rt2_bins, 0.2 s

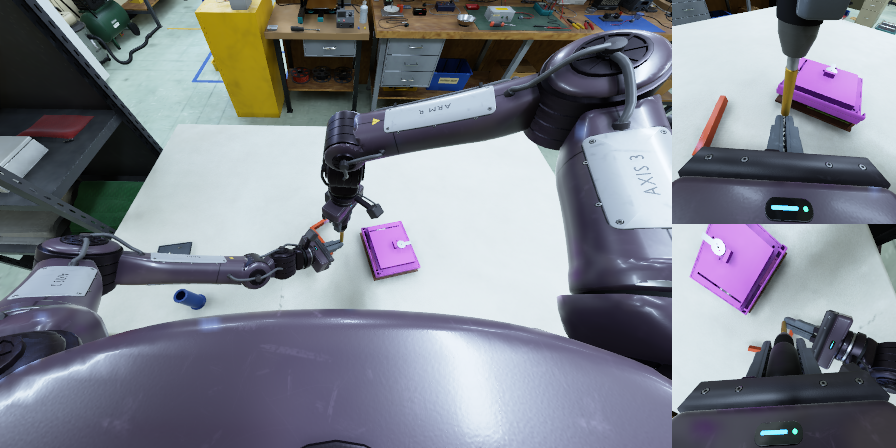R 436 -17 212, 0 0 -100, -81 58 0, 35. L 428 -7 82, 49 -71 -50, -82 -57 1, 2. Base. Head 0 60. Camera 123 1 750, 50 0 -87, 0 -100 0

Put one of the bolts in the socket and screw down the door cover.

0 128 128 128 128 129 173 255 128 128 128 128 128 128 255 128 128 128 128 128
